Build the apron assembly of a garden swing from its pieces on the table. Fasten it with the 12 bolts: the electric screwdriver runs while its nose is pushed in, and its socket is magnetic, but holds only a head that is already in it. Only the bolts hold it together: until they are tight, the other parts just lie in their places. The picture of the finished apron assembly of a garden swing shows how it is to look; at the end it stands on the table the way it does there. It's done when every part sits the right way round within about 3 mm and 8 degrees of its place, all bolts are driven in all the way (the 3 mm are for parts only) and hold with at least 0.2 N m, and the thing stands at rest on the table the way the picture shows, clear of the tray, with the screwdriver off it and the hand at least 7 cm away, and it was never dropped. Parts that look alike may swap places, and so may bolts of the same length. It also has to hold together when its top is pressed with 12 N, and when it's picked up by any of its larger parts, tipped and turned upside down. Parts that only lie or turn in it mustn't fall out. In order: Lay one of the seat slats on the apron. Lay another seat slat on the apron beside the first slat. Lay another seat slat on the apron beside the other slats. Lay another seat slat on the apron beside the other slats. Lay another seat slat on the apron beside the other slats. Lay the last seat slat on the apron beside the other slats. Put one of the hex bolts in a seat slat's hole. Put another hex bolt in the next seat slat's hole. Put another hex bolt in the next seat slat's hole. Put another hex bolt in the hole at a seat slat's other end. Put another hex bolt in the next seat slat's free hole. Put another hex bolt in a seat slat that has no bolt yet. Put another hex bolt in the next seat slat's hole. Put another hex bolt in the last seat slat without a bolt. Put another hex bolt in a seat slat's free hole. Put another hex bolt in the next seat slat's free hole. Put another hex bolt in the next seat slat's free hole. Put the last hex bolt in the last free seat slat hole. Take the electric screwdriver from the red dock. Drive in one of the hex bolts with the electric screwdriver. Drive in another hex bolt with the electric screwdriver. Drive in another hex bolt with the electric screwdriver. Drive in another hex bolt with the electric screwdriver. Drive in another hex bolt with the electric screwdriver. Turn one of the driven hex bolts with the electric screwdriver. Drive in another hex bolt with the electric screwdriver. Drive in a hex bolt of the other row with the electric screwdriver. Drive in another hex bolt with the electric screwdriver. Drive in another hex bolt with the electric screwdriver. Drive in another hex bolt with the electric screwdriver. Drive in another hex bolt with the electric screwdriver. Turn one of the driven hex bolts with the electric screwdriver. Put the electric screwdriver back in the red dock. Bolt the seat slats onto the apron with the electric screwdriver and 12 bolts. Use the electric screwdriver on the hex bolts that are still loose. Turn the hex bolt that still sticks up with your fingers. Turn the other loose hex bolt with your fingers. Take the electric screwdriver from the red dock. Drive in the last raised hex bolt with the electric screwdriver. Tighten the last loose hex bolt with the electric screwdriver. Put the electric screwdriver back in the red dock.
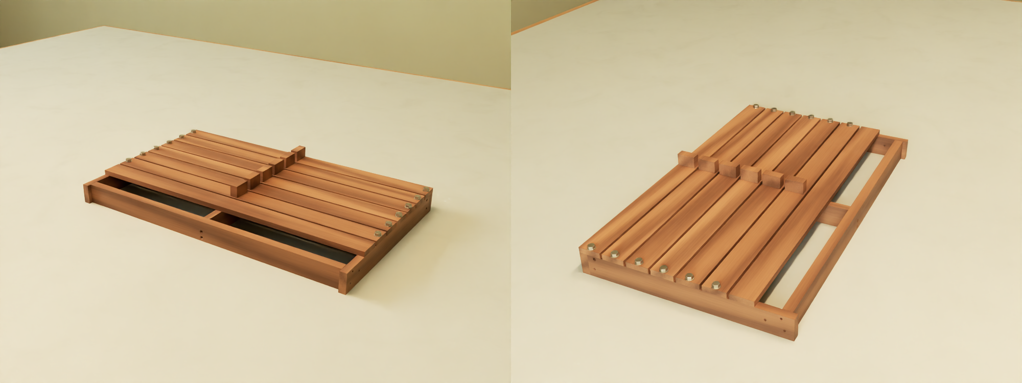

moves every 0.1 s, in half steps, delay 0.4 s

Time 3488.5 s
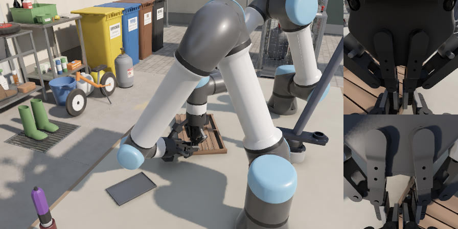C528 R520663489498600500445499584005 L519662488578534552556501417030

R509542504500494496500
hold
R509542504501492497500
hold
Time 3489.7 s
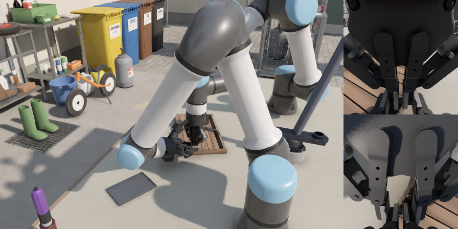C528 R520663489498600500444499583005 L519662488578534553556501417030

hold
hold
hold
hold
hold
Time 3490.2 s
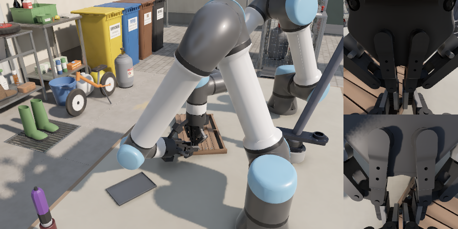C528 R520663489498600500443499582005 L519662488578534553556501417030

hold
hold
hold
hold
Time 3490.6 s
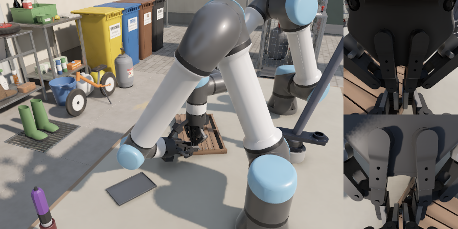C528 R520663489498600500443499582005 L519662488578534553556501417030

hold
hold
hold
hold
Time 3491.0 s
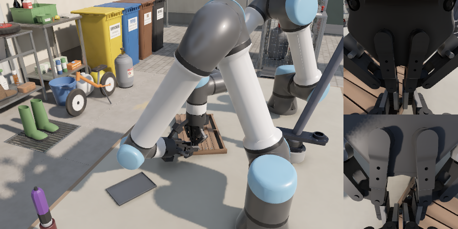C528 R520663489498600500443499582005 L519662488578534552556501417030

hold
hold
hold
hold
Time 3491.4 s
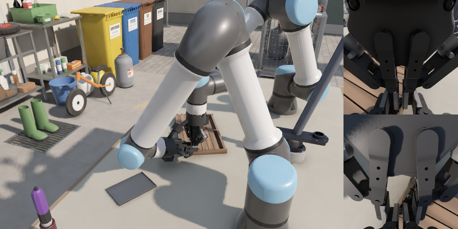C528 R520663489498600500443499582005 L519662488578534552556501417030

hold
hold
hold
hold
